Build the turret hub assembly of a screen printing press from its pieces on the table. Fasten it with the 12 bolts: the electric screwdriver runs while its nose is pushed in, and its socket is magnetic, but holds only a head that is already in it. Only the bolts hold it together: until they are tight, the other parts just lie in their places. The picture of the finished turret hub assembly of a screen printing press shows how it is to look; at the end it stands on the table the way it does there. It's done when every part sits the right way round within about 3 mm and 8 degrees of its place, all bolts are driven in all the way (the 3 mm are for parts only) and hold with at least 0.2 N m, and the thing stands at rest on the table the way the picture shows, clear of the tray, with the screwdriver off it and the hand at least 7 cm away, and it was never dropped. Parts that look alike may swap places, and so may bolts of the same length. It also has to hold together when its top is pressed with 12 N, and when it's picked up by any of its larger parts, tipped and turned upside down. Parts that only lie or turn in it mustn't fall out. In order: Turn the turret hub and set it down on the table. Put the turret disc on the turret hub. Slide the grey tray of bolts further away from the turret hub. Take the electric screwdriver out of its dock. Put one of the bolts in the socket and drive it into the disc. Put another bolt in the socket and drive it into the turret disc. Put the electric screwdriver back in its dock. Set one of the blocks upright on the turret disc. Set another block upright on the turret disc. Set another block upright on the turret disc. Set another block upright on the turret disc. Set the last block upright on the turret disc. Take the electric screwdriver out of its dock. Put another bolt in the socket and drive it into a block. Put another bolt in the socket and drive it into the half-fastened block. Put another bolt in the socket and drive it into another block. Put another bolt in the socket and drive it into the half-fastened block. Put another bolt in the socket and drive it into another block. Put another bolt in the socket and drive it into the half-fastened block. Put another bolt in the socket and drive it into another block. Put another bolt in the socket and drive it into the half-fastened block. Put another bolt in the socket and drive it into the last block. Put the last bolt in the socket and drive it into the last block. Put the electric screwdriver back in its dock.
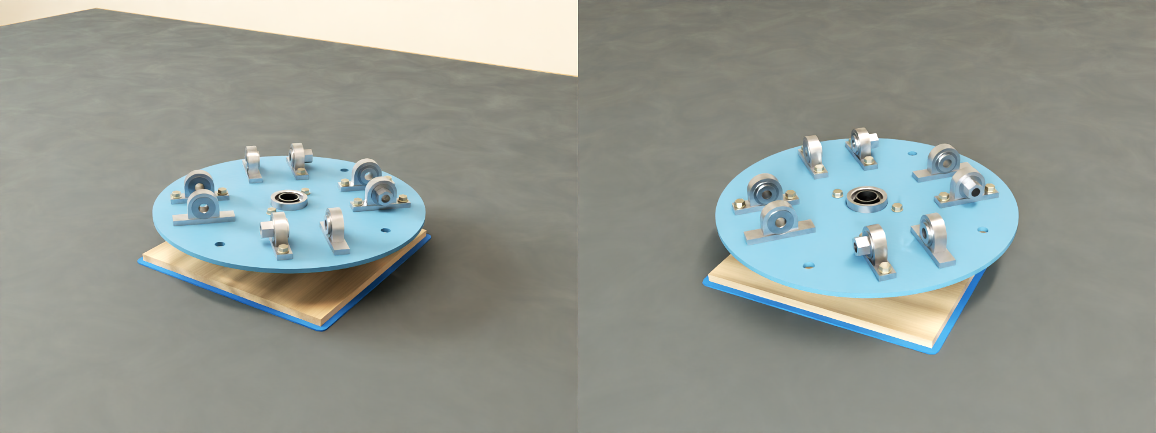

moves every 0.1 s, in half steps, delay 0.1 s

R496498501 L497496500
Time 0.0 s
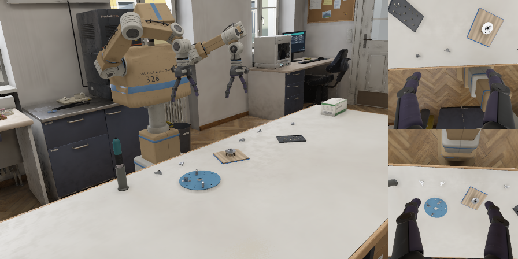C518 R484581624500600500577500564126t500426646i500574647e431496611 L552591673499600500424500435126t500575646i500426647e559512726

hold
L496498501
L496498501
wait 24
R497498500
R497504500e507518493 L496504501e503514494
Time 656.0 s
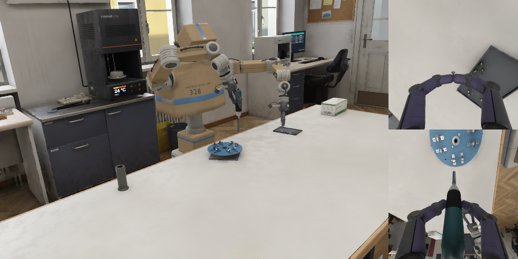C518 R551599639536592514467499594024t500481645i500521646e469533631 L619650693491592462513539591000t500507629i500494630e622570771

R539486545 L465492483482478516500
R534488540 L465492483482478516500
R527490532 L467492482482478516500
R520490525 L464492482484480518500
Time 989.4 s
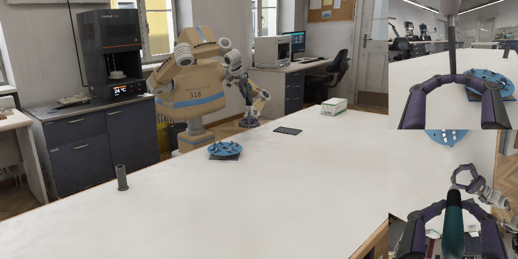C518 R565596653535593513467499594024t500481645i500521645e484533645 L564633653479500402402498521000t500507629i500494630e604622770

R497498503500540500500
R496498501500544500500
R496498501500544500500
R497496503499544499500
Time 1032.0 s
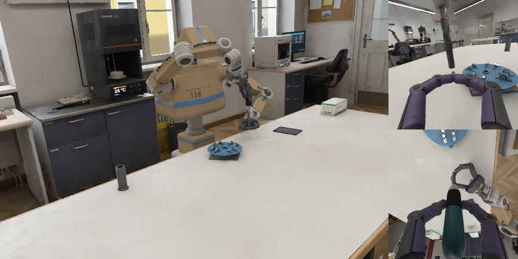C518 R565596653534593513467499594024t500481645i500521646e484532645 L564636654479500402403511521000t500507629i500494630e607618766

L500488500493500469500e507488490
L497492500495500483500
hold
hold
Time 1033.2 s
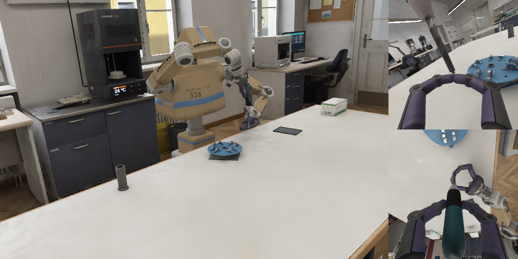C518 R565596653534593513467499594024t500481645i500521646e484532645 L564635653479500402408535519000t500507629i500494630e608616765

L499494501
L501496501
L503496500
hold
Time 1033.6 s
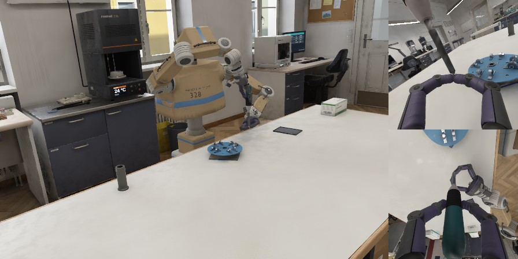C518 R565596653534593513467499594024t500481645i500521646e484532645 L565634653479500402409536519000t500507629i500494630e608615765

L497498500504500513500
L494498500506500530500
L493498501507500537500
L493498501508500539500
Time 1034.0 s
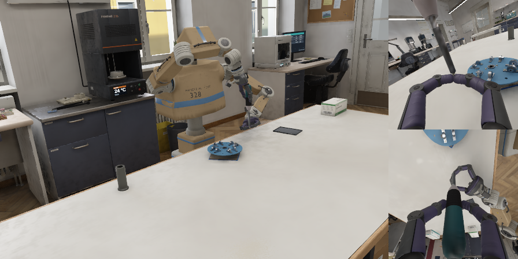C518 R565596653534593513467499594024t500481645i500521646e484532645 L565634653479500402405526520000t500507629i500494630e608616765

L491498502510500537500e499502499
L491496502509500536500
L494496503506500530500
L496496501503500521500
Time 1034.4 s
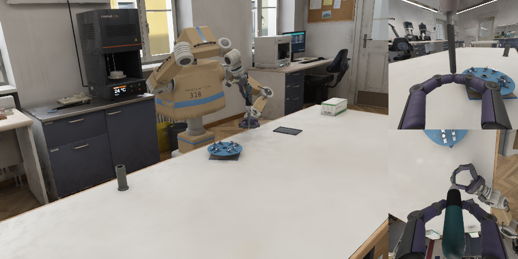C518 R565596653534593513467499594024t500481645i500521646e484532645 L564634653479500402402494521000t500507629i500494630e607617766

L497496500500500500500
L499496501497500479500
L499494501497500479500
L499492499
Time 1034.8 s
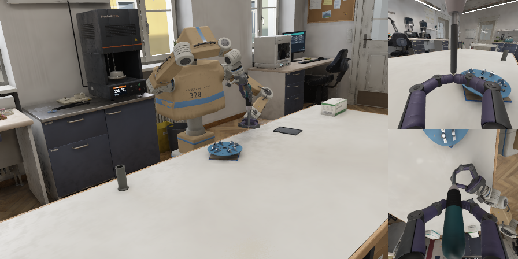C518 R565596653534593513467499594024t500481645i500521646e484532645 L564634653479500402402495521000t500507629i500494630e607617766

L499492499
hold
hold
hold
hold
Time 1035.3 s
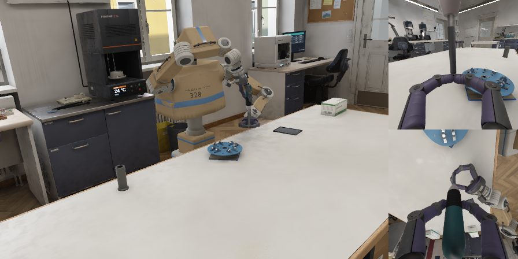C518 R565596653534593513467499594024t500481645i500521646e484532645 L564633653479501402402499521000t500507629i500494631e608617766

hold
hold
Lt500495496i500505498
Lt500492494i500509495
L496496501t500491493i500512493
hold
Lt500490493i500513493
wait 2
Li500513492
R496498501500506500500
R496498501500522500500
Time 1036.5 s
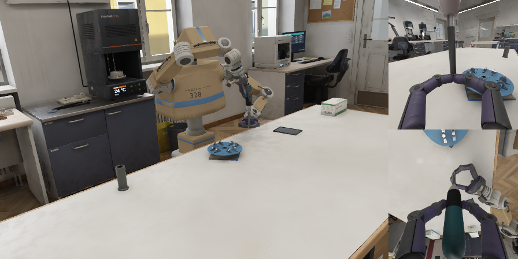C518 R565596653534593513467499594024t500481645i500521646e484532645 L564633653479501402402499521000t500507630i500494631e607617766

R496496501500536500500
R496496501500544500500
R497498503499544499500
R497498503499544499500
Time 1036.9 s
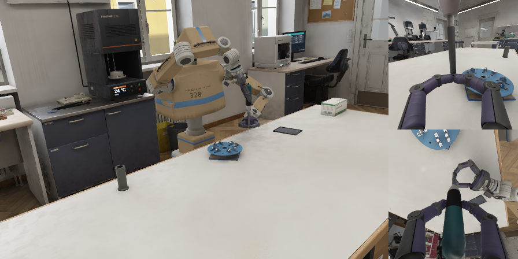C518 R565596653536593503494499600024t500481645i500521646e484532646 L564633653479501402402499521000t500507630i500494631e607617766

R496496504500544500500
R496496504500544500500e513490526
R497498503500538500500e510484529
R497496503500522500500
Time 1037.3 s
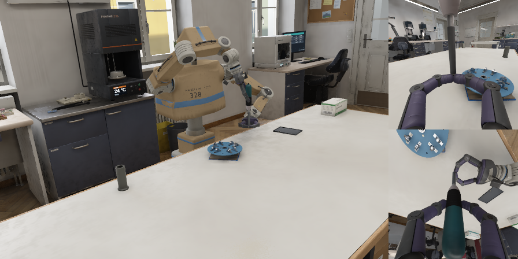C518 R565596653536593491526499597024t500481645i500521646e486531649 L564633653479501402402499521000t500507630i500494631e607617766

R496496501500502500500
R497496500500478500500 L497500500
R497496500500462500500
R496494498501456499500
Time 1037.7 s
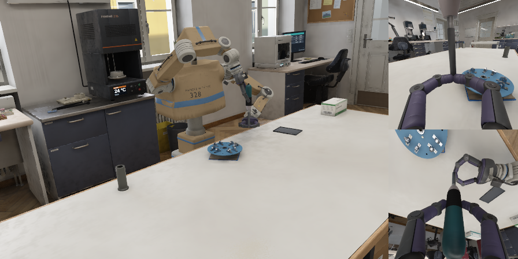C518 R565596653535593493521499598024t500481645i500521646e486530650 L564633653479501402402499521000t500507630i500494631e607617766

R496494498501454499500
R496496498500454500500
R497496500500454500500t500527487
R497496500499456499500
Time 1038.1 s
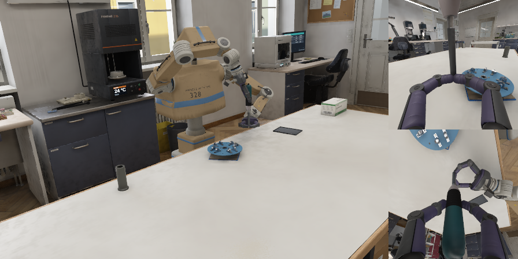C518 R565596653536593506487499599024t500481645i500521646e483530647 L564633653479501402402499521000t500507630i500494631e607617766

R497496497499456499500
R497494500501456499500
R497496500501456499500
R497496500500456500500
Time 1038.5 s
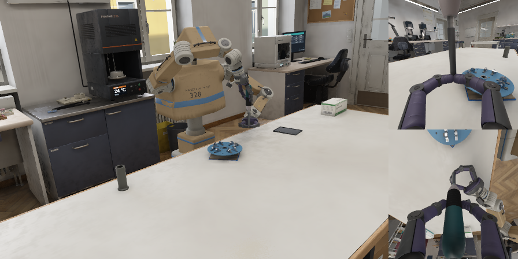C518 R565596653532593517455499589024t500481645i500521646e484531646 L564633653479501402402499521000t500507630i500494631e607617766

R499494501500460500500
R499494501500478500500
R496496501499494499500
hold
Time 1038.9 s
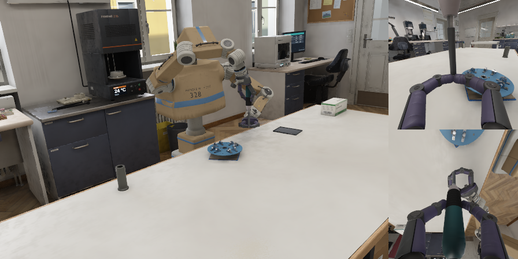C518 R565596654527593524436499577024t500481645i500521646e487532649 L564633653479501402402499521000t500507630i500494631e607617766

R494494500500500500500
Li500513493
hold
R496496501
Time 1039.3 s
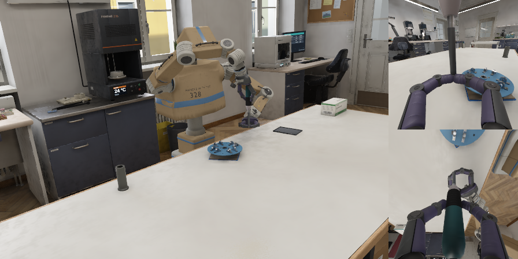C518 R565596654528593524436499577024t500481645i500521646e486532649 L564633653479501402402499521000t500507630i500494631e607617766

Lt500492493i500510494
Lt500494495i500507497
Lt500495496i500504499
L497500500t500497497i500503499
L497502500i500502499
L499504501t500498498
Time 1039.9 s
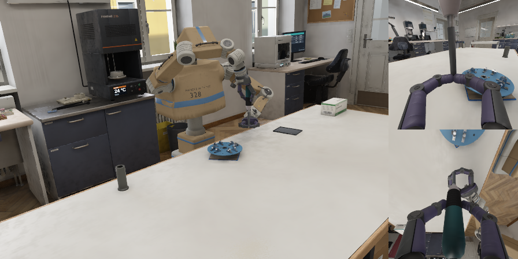C518 R565596654528593524436499577024t500481645i500521646e486532649 L564634653479501402402499521000t500508630i500494631e607617766

L499506501t500500499i500500499
L499508501
L496508501
L496508501t500500501i500501500
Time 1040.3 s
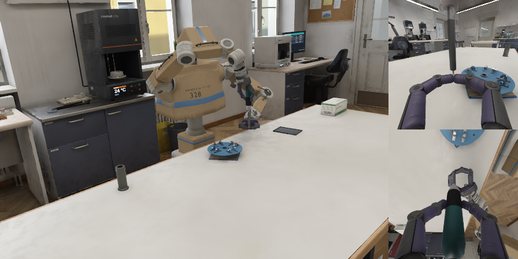C518 R565596654528593524436499577024t500481645i500521646e486532649 L564636653479501402402499521000t500508629i500494630e607618766

L497506500
L497506500
L499506501
hold
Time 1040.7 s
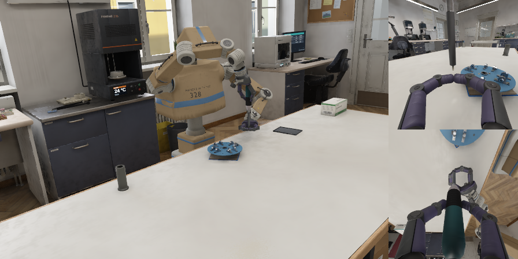C518 R565596654528593524436499577024t500481645i500521646e486532649 L564638653479501402402499521000t500508630i500495630e606619766

hold
hold
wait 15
R490494493500502500500 L497496508t500501500i500499500
R481494477500506500500 L499492525499502499500t500509501i500490501
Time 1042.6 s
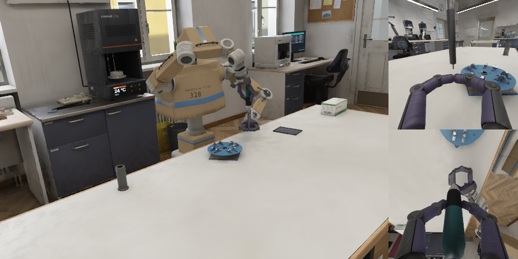C518 R565596653528593524436499577024t500481645i500521646e486532649 L564638654479501402402499521000t500508630i500495630e606619766

R470498459500512500500 L494484517499506499500t500518501i500480501
R458506443500518500500 L477468475500512500500t500520500i500477500e510480469
R452514430500520500500 L463456439500516500500t500514500
R451516423500522500500 L456454426500516500500
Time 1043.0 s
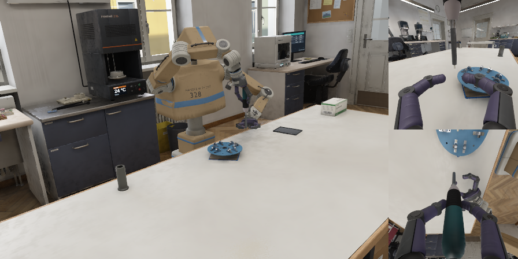C518 R559597643530593521445499583024t500481645i500521646e481531643 L561634652473500404404499527035t500527631i500476631e607617766

R452514427500522500500 L459454429500516500500e493474425
R453514432500520500500 L461454435500514500500
R457516436500518500500 L465458442500512500500t500500499
R462514445500516500500 L468466451500512500500
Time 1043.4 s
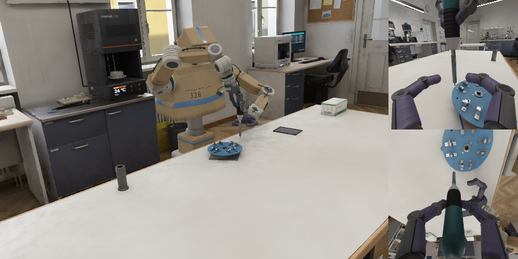C518 R549602627533593517458499591024t500481645i500521646e471534635 L552625637463500407407499537044t500531631i500470631e606612751

R472516458500514500500 L472476458501508499500
R481520474 L479484465501504499500
R488526487499504501500 L484492474500502500500e481490468
R496528496 L489496483
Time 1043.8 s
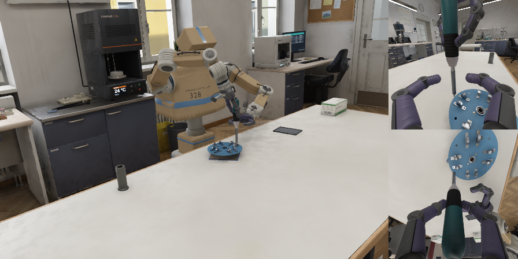C518 R544607618534593514466498594024t500481645i500521646e466537630 L547621628458500409409499542044t500531630i500470631e602609741

R500526503 L495498491
R498518504 L499498499
R498510504
hold
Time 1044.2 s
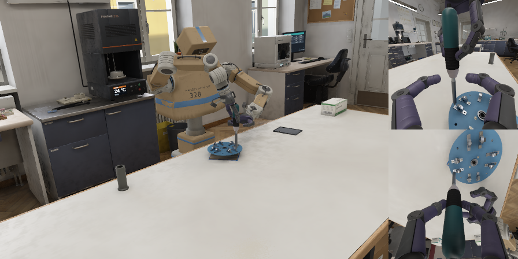C518 R544612618534593513466499594024t500481645i500521646e466540628 L546621625458500409409499542044t500531630i500470631e600608738

hold
hold
hold
hold
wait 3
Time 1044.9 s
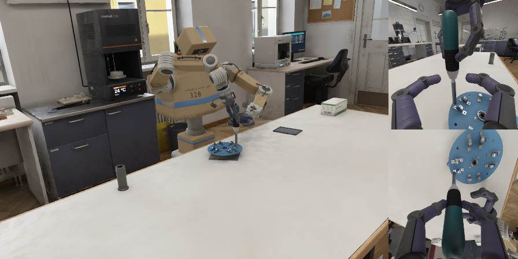C518 R544613618534593513466499594024t500481645i500521646e466540627 L546621625458500409409499542044t500531630i500470631e600608738

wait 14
R498498504
R500500506499500499500
R500502506
R498500504
hold
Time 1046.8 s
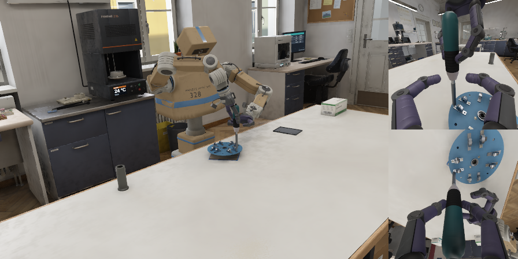C518 R544614618534593513466499594024t500481645i500521646e465541627 L546621625458500409409499542044t500531630i500470631e600608738

R498496504
hold
hold
hold
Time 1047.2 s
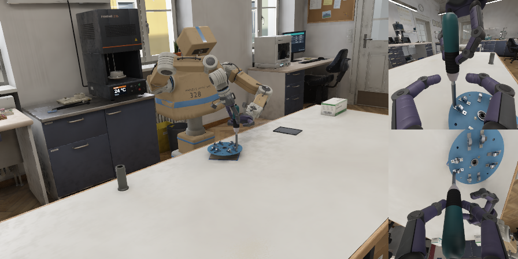C518 R544614618534593513466499594024t500481645i500521646e465541627 L546621625458500409409499542044t500531630i500470631e600608738

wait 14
R497498503
R494502503
R491504502
hold
R497502503
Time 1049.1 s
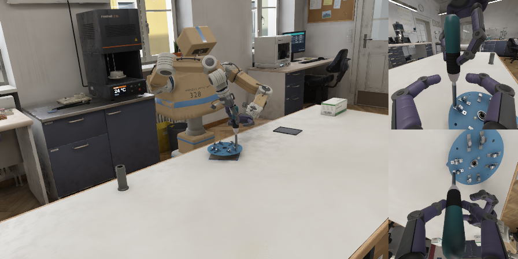C518 R543614618535593513466500594024t500481645i500521645e464541626 L546621625458500409409499542044t500531630i500470631e600608738

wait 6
R500498503
R500496503
R500494503
hold
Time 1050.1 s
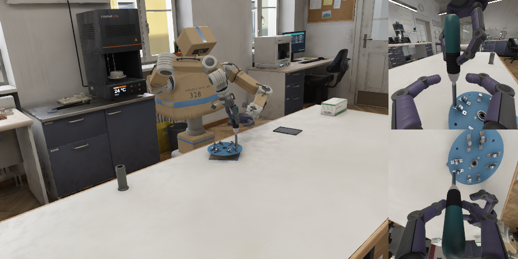C518 R544614618534593513466499594024t500481645i500521646e465541627 L546621625458500409409499542044t500531630i500470631e600608738

hold
hold
hold
hold
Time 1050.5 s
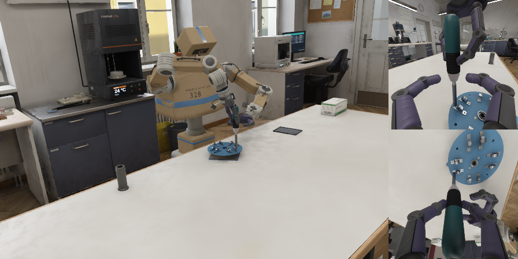C518 R544614618534593513466499594024t500481645i500521646e465541627 L546621625458500409409499542044t500531630i500470631e600608738

hold
hold
hold
hold
hold
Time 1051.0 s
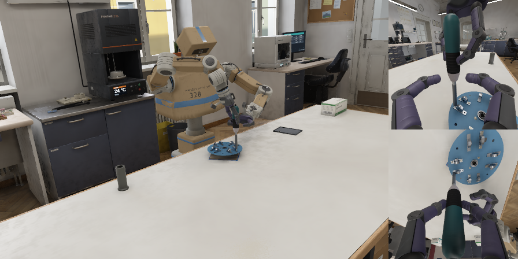C518 R544614618534593513466499594024t500481645i500521646e465541627 L546621625458500409409499542044t500531630i500470631e600608738

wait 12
R500498503
R500502503
R501504501
hold
hold
